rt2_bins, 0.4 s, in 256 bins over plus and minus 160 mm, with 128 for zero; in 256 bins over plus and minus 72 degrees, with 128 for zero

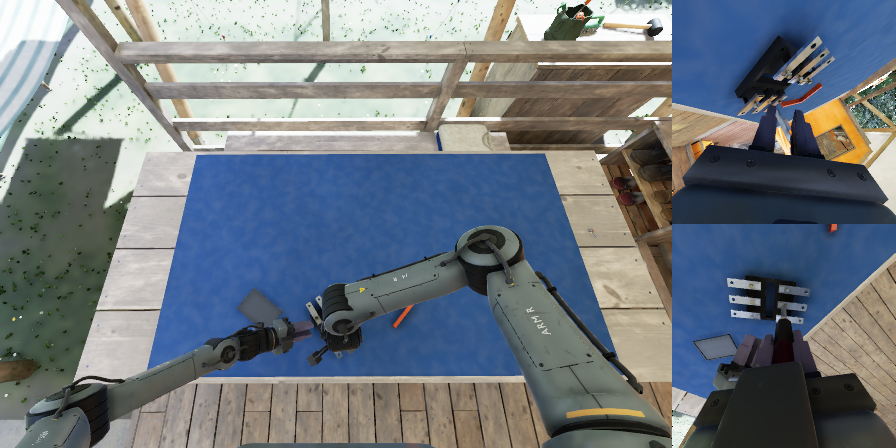R 214 -15 239, 0 0 -100, -63 -78 0, 27. L 224 93 113, 20 -78 -59, 80 -21 56, 23. Base. Head 0 68. Camera 217 0 1065, 37 0 -93, 0 -100 0

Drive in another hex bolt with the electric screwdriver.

0 128 128 128 128 128 128 232 118 120 129 141 82 93 191 128 128 128 128 128
